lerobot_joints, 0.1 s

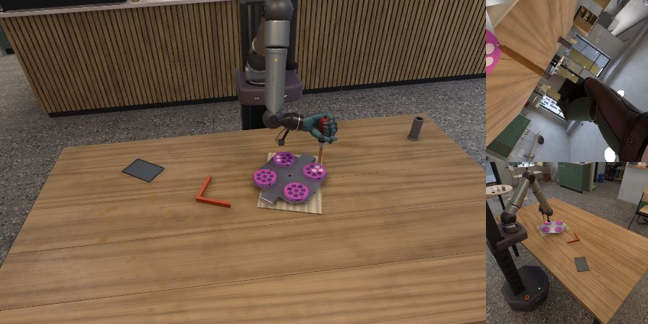R joints -5 45 -8 114 -80 -82 -65, 517 209 191, 75 64 -16, -65 76 -6, 0, tips 36 62 103, 20 35 72, 6 34 71, -9 31 66, -22 31 62. Torso joints 670. Base. Camera 1455 -187 877, -78 5 -62, 10 99 -4
{"j1.pos": -5.4, "j2.pos": 45.2, "j3.pos": -7.7, "j4.pos": 113.6, "j5.pos": -80.1, "j6.pos": -81.8, "j7.pos": -64.6, "grip.pos": 0, "thumb_x.pos": 35.8, "thumb_y.pos": 61.7, "thumb_z.pos": 103.5, "index_x.pos": 19.6, "index_y.pos": 34.7, "index_z.pos": 72.2, "middle_x.pos": 5.6, "middle_y.pos": 33.6, "middle_z.pos": 70.9, "ring_x.pos": -9.0, "ring_y.pos": 30.6, "ring_z.pos": 65.6, "little_x.pos": -21.9, "little_y.pos": 30.5, "little_z.pos": 61.5, "t1.pos": 670.0, "forward.pos": 0.0, "left.pos": 0.0, "turn_left.pos": 0.0}

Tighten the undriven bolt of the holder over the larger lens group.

{"j1.pos": -5.6, "j2.pos": 45.2, "j3.pos": -7.9, "j4.pos": 113.5, "j5.pos": -80.1, "j6.pos": -81.6, "j7.pos": -64.2, "grip.pos": 0, "thumb_x.pos": 34.6, "thumb_y.pos": 64.3, "thumb_z.pos": 102.1, "index_x.pos": 20.5, "index_y.pos": 46.6, "index_z.pos": 57.1, "middle_x.pos": 5.4, "middle_y.pos": 43.7, "middle_z.pos": 59.1, "ring_x.pos": -9.5, "ring_y.pos": 40.8, "ring_z.pos": 52.4, "little_x.pos": -20.1, "little_y.pos": 40.0, "little_z.pos": 48.2, "t1.pos": 664.8, "forward.pos": 0.0, "left.pos": 0.0, "turn_left.pos": 0.0}
